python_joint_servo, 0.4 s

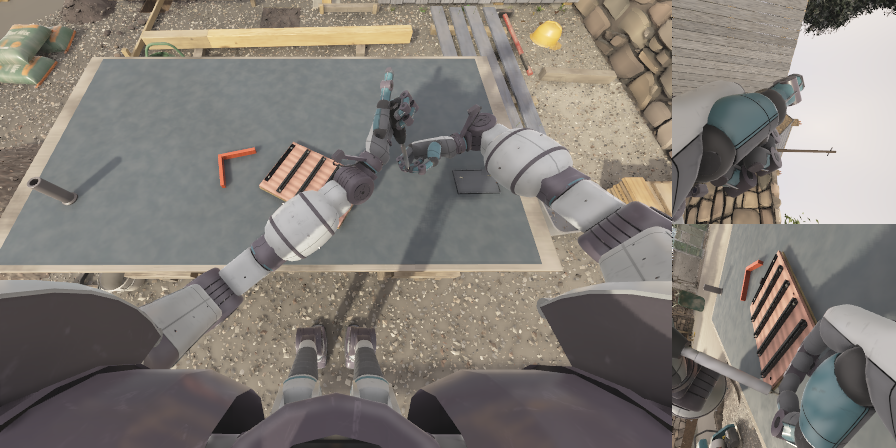R joints 52 46 -56 71 133 -87 5, 543 -216 116, -82 57 0, 50 71 -49, 0, tips 25 50 133, 28 65 135, 9 56 79. L joints 30 13 -50 102 45 19 98, 585 -195 343, 5 -73 68, -99 4 12, 0, tips 84 -118 98, 31 -45 82, 7 -42 72. Torso joints 534. Base. Head 0 68. Camera 130 0 725, 38 0 -93, 0 -100 0
right.servo_j([0.899, 0.806, -0.982, 1.231, 2.313, -1.521, 0.094])
right.gripper.move(0.000)
right.move_thumb(0.025, 0.050, 0.133)
right.move_index(0.028, 0.065, 0.135)
right.move_middle(0.009, 0.056, 0.079)
left.servo_j([0.516, 0.233, -0.866, 1.788, 0.777, 0.325, 1.712])
left.gripper.move(0.000)
left.move_thumb(0.084, -0.118, 0.098)
left.move_index(0.031, -0.045, 0.082)
left.move_middle(0.007, -0.042, 0.072)
torso.move(0.534)
base.move(0.000, 0.000, 0.000)
head.move(0.002, 1.185)

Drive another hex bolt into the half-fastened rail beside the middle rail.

right.move_thumb(0.026, 0.053, 0.131)
right.move_index(0.028, 0.063, 0.134)
right.move_middle(0.009, 0.056, 0.078)
left.servo_j([0.513, 0.232, -0.857, 1.799, 0.780, 0.308, 1.706])
left.move_thumb(0.083, -0.118, 0.098)
left.move_index(0.032, -0.046, 0.077)
left.move_middle(0.007, -0.046, 0.070)
